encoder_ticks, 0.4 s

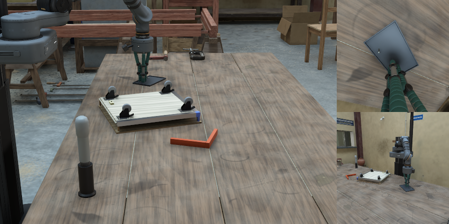R joints -48 2 71 69 -11 46 -38, 478 450 16, -2 1 -100, 94 -33 -2, 9. Torso joints 790. Base. Camera 611 -1843 649, -1 94 -33, 100 0 -1
1497,2072,2856,2835,1924,2576,1617,9,790,0,0,2048

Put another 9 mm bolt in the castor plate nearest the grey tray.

1498,2072,2839,2849,1923,2580,1616,8,790,0,0,2048
